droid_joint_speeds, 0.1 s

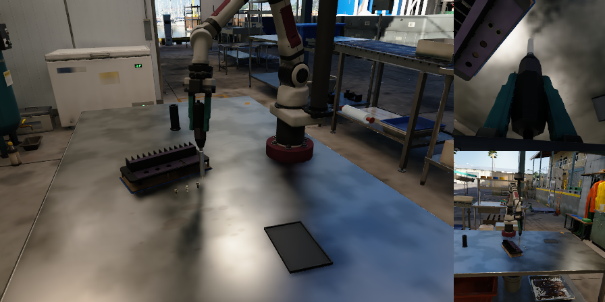R joints -11 13 117 -2 49 -64, 351 102 180, 11 15 -98, -82 57 0, 33. Camera 518 965 480, -25 -88 -40, -96 29 -2

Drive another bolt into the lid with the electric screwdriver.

[0.03, -0.11, -0.14, -0.13, 0.29, -0.05, 1.00]
